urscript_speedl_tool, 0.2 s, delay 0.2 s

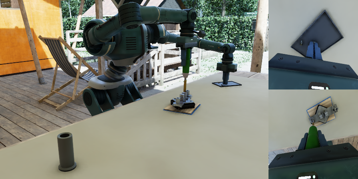R 240 183 1134, 0 100 -1, -67 -1 -74, 32. L 564 364 1480, 0 100 0, 74 0 -67, 3. Base. Camera 379, 0 26 96, 100 1 0

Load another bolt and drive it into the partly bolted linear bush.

speedl(in_tool([-0.002, -0.001, 0.011, 0.00, 0.00, 0.00]), a=5) # right
rq_move(255) # right
speedl(in_tool([0.000, 0.000, 0.000, 0.00, 0.00, 0.00]), a=5) # left
rq_move(255) # left
set_base([0.000, 0.000, 0.00])
